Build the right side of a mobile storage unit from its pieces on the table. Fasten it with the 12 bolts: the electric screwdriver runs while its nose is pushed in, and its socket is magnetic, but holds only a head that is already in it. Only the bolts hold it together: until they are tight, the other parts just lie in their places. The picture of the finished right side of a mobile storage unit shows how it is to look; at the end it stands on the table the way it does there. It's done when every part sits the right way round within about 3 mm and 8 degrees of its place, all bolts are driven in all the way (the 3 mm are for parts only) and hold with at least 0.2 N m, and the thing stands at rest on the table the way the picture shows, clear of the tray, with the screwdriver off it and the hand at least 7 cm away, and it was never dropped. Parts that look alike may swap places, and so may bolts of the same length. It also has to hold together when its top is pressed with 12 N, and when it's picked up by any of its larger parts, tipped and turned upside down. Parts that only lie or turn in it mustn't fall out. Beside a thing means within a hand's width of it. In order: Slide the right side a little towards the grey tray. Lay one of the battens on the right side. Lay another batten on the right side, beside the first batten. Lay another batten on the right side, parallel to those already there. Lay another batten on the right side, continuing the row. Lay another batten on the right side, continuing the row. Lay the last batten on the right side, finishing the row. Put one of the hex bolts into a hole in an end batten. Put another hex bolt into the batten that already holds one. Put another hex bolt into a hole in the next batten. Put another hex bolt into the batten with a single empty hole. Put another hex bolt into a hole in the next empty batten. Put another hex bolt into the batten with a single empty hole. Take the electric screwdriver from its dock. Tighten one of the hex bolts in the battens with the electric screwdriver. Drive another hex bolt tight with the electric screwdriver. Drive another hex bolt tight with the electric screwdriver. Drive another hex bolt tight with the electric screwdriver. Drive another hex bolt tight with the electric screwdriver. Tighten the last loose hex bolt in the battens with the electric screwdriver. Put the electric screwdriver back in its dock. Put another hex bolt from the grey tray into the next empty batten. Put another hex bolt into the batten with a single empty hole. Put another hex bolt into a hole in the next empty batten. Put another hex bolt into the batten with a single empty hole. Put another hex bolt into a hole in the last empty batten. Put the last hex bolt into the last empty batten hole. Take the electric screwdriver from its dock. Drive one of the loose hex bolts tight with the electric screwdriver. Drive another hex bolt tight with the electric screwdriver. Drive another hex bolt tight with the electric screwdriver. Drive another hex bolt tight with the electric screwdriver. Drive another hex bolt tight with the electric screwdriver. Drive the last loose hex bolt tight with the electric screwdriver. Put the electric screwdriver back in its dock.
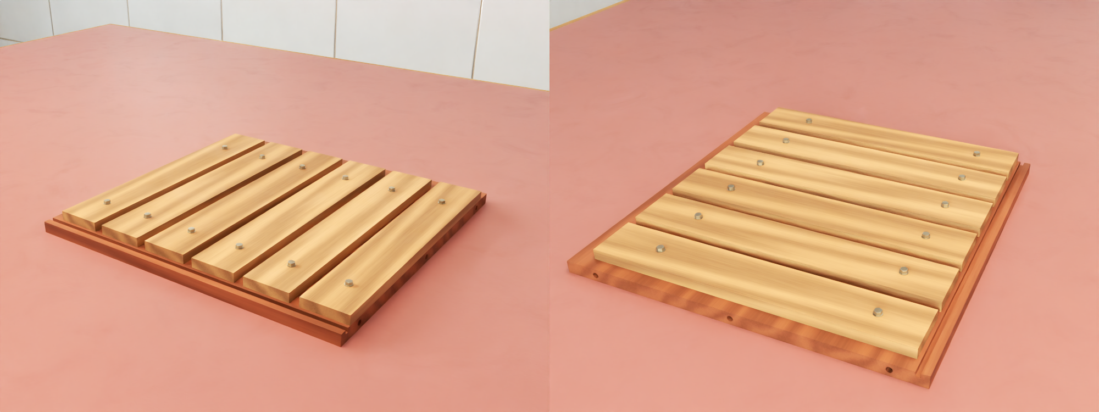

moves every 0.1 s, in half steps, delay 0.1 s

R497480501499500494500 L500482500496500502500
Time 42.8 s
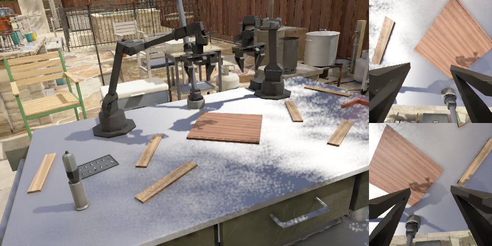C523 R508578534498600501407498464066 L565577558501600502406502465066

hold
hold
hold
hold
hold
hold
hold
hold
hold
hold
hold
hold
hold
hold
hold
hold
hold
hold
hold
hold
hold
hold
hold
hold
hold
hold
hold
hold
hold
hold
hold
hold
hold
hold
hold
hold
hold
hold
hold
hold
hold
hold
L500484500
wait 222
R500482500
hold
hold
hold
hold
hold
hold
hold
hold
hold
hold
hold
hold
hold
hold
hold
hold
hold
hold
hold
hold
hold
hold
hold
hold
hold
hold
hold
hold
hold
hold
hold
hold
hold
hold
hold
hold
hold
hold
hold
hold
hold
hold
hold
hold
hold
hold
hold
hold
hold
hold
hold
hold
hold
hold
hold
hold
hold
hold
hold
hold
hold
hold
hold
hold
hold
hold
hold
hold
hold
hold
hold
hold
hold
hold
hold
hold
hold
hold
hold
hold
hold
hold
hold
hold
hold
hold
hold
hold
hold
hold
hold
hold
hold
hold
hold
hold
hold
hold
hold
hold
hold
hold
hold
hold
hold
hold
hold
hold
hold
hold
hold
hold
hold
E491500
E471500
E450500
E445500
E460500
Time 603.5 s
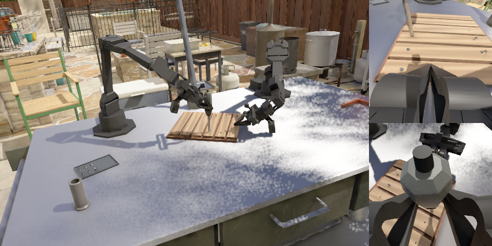C523 R519605527571569514514505401031 L544631533422558524528498596000

hold
hold
hold
R496514501
hold
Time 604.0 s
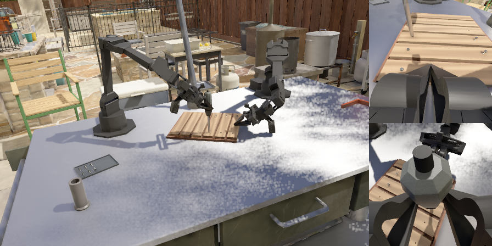C523 R519605527572569514515505401031 L544631533422558524528498596000

hold
R494514500
hold
hold
hold
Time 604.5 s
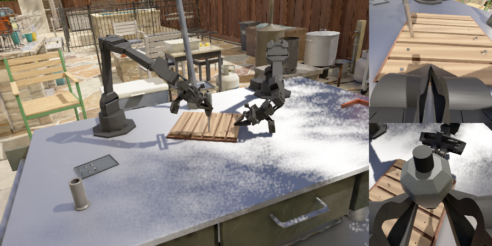C523 R519605527572569514515505401031 L544631533422558524528498596000

hold
hold
R494514500
hold
hold
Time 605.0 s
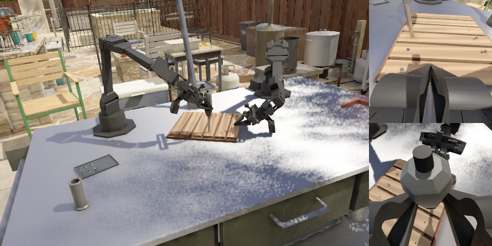C523 R519605527572568514515505401031 L544631533422558524528498596000

R494516500501500504500
hold
hold
R494516500
hold
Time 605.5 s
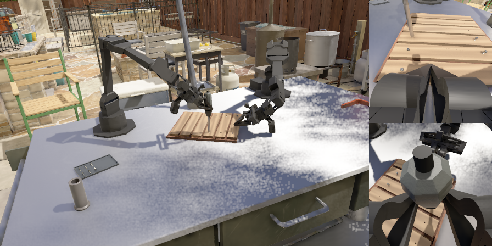C523 R519606527572568514514505401031 L544631533422558524528498596000

R494516500 L492470493494500504500
L493482495497500503500
R494516500 L494490498
L494496498
R494516500 L496502501497502501500
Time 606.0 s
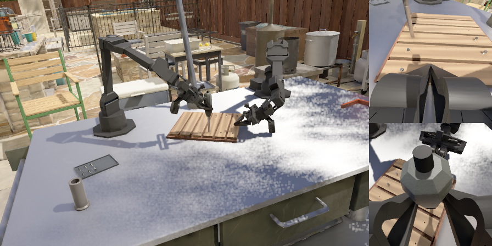C523 R519606527571569514514505401031 L544631533422557524528498596000

L496504501
R494516500 L497504501498502499500
L499504502498502499500
R494516500 L501504503499502497500
L501506504
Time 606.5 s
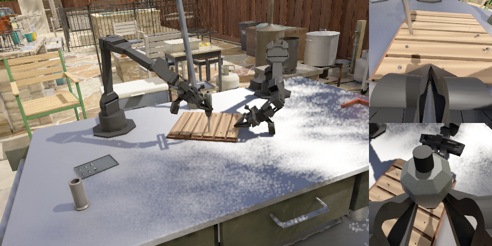C523 R519606527571569514514505401031 L544633533422558525529497596000

hold
hold
hold
hold
hold
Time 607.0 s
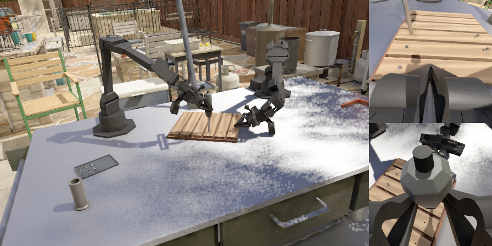C523 R519606527571569514514505401031 L544633533422558525529498596000

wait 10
R495512502
R495510502
R497504501499500502500
R498498499
R500490500498500499500
R503482499499500497500
R504474499498500495500
R507468498
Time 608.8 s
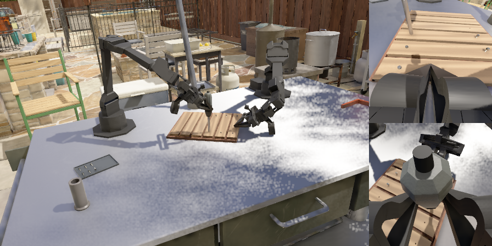C523 R519606527571569513514505401031 L544633533422557525529497596000

R508460496498502493500
R510452497497502490500
R512444496496500488500
R512434496
R510426495497500486500
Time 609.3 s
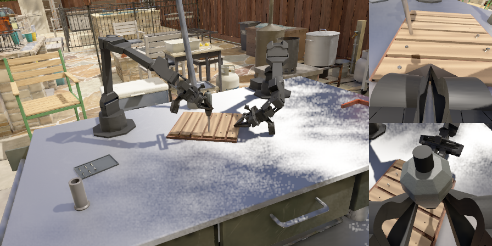C523 R519605527571569513514505401031 L544633533422557525529497596000

R511420500497500486500
R514420514497496486500 L501504504
R522418533496490488500 L499496502
R533416567495482485500 L498486499496502499500
R543416598495476485500 L497474497496502501500
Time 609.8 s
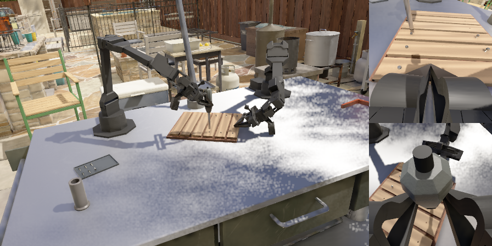C523 R519601528572568515516506401031 L544633533422557525529497596000

R551426620497472486500 L496464492493500502500
R553440630498470489500 L495456490490500503500
R555450632499468491500 L494450487
R552462629500470494500 L494448487
R545478622499472496500 L494446487
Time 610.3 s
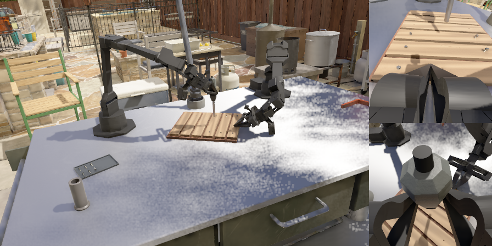C523 R527595550569567528534505406031 L544633534422557525529497596000

R536486608499476496500
R524496581499484496500
R515500552499490496500
R510496525 L494448487490500505500
R507492509
